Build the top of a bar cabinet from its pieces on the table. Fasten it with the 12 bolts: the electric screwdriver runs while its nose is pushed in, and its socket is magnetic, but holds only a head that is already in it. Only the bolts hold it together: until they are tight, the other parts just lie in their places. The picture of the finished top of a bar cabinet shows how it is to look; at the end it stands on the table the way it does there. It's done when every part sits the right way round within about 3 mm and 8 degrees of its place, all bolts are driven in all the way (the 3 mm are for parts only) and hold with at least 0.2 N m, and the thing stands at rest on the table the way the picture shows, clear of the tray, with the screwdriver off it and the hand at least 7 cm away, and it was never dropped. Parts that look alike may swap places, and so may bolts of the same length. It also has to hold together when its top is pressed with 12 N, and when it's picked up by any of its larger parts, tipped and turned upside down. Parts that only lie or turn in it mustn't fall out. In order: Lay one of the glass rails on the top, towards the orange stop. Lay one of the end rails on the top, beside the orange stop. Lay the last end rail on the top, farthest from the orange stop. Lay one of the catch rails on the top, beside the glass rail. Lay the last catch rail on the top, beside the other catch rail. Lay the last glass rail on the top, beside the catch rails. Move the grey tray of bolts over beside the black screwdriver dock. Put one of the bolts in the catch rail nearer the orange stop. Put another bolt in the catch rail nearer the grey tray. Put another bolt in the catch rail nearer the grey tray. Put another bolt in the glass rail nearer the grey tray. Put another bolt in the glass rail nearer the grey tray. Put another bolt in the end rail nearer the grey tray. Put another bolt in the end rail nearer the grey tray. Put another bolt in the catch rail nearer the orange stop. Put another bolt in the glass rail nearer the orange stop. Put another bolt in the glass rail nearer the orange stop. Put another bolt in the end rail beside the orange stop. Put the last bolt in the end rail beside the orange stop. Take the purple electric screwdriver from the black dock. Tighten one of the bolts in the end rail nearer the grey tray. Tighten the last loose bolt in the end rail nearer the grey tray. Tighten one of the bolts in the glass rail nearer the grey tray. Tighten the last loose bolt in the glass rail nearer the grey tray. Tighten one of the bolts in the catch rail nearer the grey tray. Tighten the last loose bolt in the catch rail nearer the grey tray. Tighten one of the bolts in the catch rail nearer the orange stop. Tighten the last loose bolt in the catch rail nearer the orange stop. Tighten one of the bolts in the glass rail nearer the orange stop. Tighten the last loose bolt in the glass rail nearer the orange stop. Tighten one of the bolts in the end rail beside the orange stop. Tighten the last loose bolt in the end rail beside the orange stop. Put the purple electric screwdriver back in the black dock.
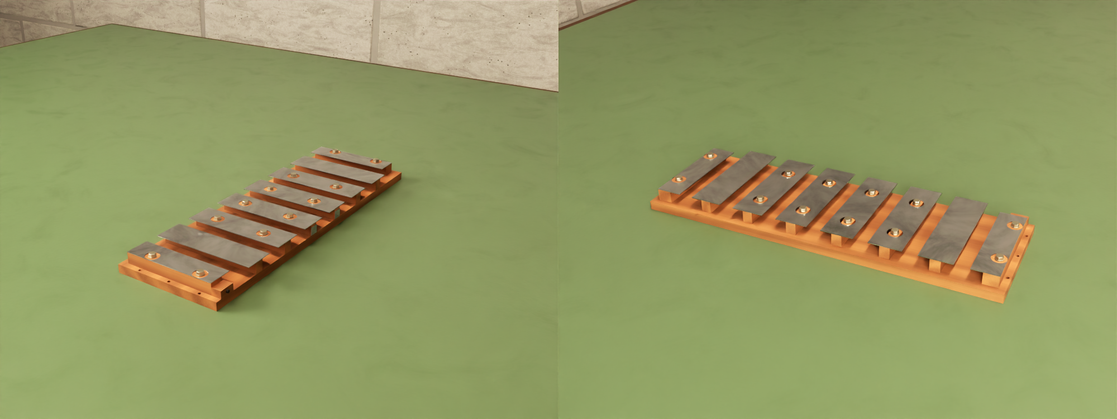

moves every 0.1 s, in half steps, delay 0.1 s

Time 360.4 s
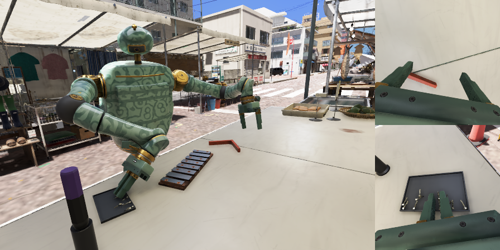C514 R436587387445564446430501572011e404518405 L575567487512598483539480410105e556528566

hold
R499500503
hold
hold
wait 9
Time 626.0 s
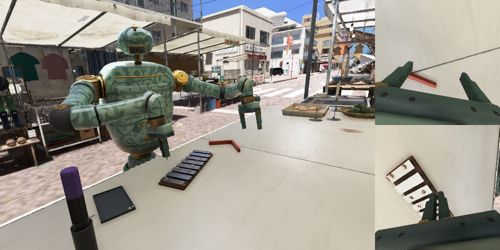C514 R477575434522597504430513571006e399531406 L575567487512598483539480410105e556529566

R574510561542508475500
R560514554534508478500e511562534
R545516543526506483500
R529518530517504489500
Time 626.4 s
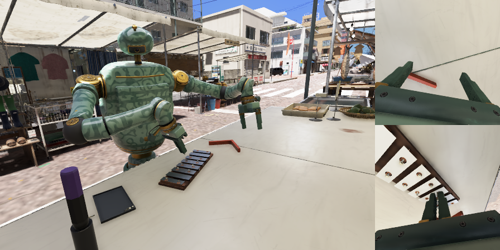C514 R492577447538588529436503577006e403542413 L575567487512598483539480410105e556528566

R516518518510502494500
R505514507505502496500
R501508502
R498504501
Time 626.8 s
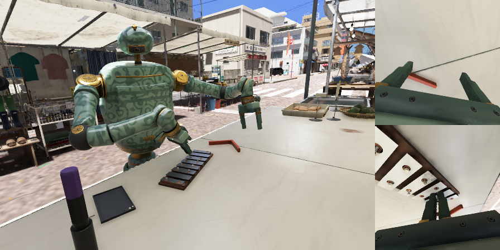C514 R495580450543584534437500578006e402546415 L575567487512598483539480410105e556528566

hold
hold
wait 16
R500502500
R500506500
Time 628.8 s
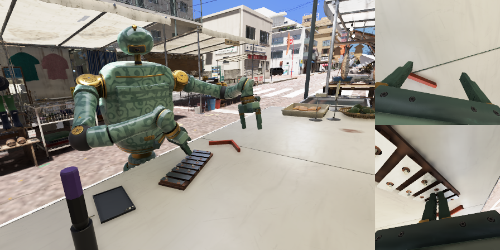C514 R495581450543584534437501578006e402546415 L575567487512598483539480410105e556528566

R500508500
R500506500
R500506500
R498506501
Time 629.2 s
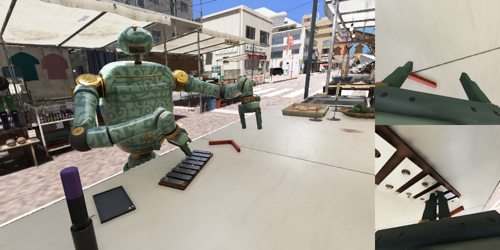C514 R495583450543584534437500578006e402547416 L575567487512598483539480410105e556528566

R498506501
R498504501
hold
hold
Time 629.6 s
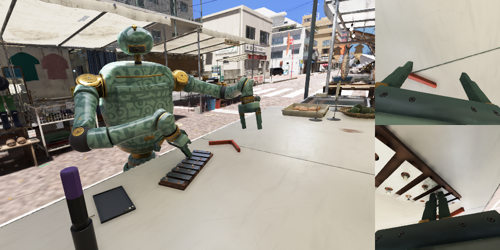C514 R495584450543584534437501578006e402548416 L575567487512598483539480410105e556528566

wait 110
R500500500500500500514
R500500500500500500507
hold
hold
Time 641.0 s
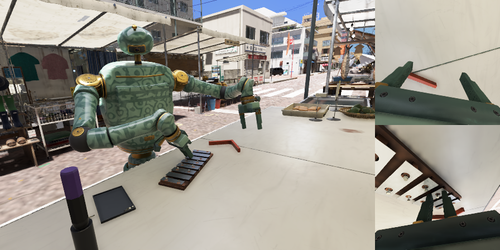C514 R495584450543584534437500578013e402548416 L575567487512598483539480410105e556528566

R498496501
R498490501
R497484497499500503500
R494478490498500505500
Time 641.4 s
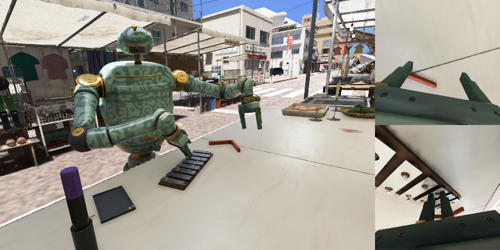C514 R495583450543584534437500578013e402547416 L575567487512598483539480410105e556528566

R487474477494500511500
R476474460490502519500
R467478442487504527500
R456484427483504534500
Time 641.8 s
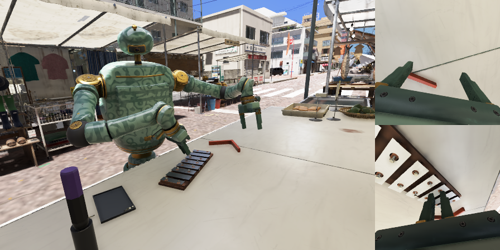C514 R492578445536589530438499578013e403540412 L575567487512598483539480410105e556528566

R453490418480504538500
R451494414479504539500
R448496411477504539500
R448498411475506540500
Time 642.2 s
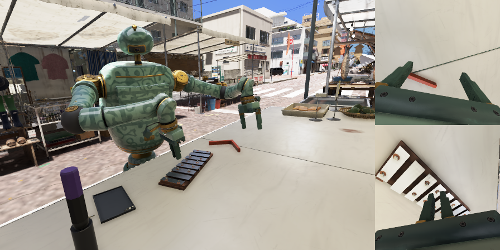C514 R482576427511598516442493581013e405526407 L575567487512598483539480410105e556528566

R448502411475506540500
R446504412475504540500
R444506412474504538500
R444508412473504536500
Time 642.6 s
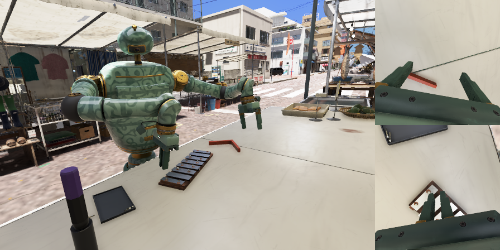C514 R469576405479598496448492585013e409515406 L575567487512598483539480410105e556528566

R447512415473504536500
R450512417472504537500
R451512420473504534500
R456516427474504532500
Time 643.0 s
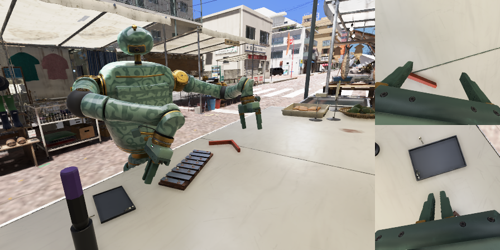C514 R459578389456588481452495588013e413514407 L575567487512598483539480410105e556528566

R462518436478502526500
R471518453484500519500
R479518469488500513500
R492514486
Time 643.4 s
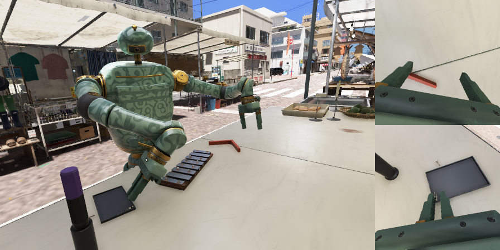C514 R450583374438572470455499589013e419520411 L575567487512598483539480410105e556528566

R499508496
hold
hold
hold
R498500501
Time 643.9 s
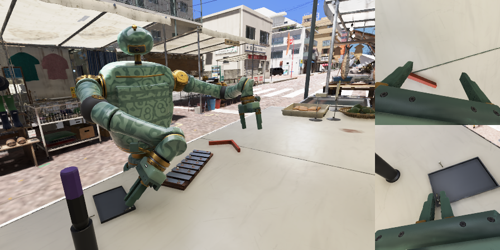C514 R449584373437571468455500589013e420521411 L575567487512598483539480410105e556528566

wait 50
R500500500500500500495
R503502501
R504502500498502501487
R504502499498504501500
